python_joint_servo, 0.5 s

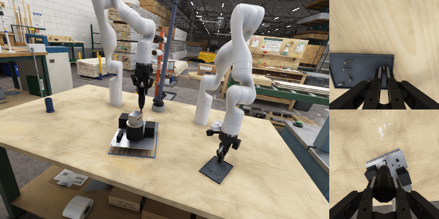R joints 16 27 -51 96 22 68 101, 321 -6 240, 0 0 -100, 12 99 0, 34. L joints -19 38 -1 115 1 27 131, 439 457 28, 0 0 -100, -92 40 0, 8. Camera 1110 328 501, -89 -22 -39, -28 95 10
right.servo_j([0.278, 0.464, -0.891, 1.676, 0.380, 1.187, 1.761])
right.gripper.move(0.034)
left.servo_j([-0.340, 0.663, -0.019, 2.013, 0.021, 0.469, 2.294])
left.gripper.move(0.008)

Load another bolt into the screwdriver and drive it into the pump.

right.servo_j([0.280, 0.464, -0.891, 1.673, 0.381, 1.188, 1.761])
right.gripper.move(0.024)
left.servo_j([-0.342, 0.664, -0.019, 2.013, 0.022, 0.468, 2.294])
left.gripper.move(0.000)
